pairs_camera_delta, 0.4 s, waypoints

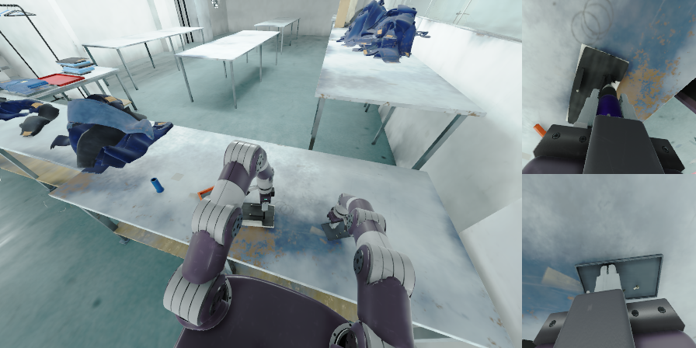R 393 279 952, 0 70 71, 97 -17 17, 2. L 17 154 881, 0 70 71, 9 71 -70, 37. Base. Camera 890, 0 -70 -71

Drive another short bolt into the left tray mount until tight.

R: position x=+0 y=+0 z=+0 grip=-2 | L: position x=-1 y=+0 z=+0 rotation rx=+0.1 ry=+0.1 rz=-0.1 grip=-37 | base forward=+0 left=+0 turn_left=+0.0
